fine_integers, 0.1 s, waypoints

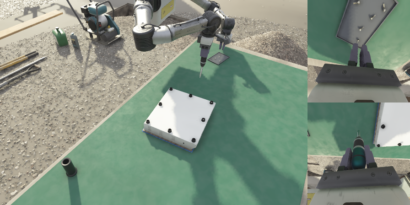R 462 -347 273, 0 0 -100, 9 -100 0, 31. L 482 124 65, 1 -11 -99, -100 -2 -1, 10. Base. Camera 667 -1350 878, -32 63 -70, 89 45 -1
46171,-34708,27314,-31351,-1478,39,3102,48223,12440,6476,21928,-21506,1257,968,0,0,0

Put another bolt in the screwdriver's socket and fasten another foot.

45520,-44019,26295,-31432,52,-15,0,48413,13336,5483,22596,-23466,-1702,1084,2,-4,6
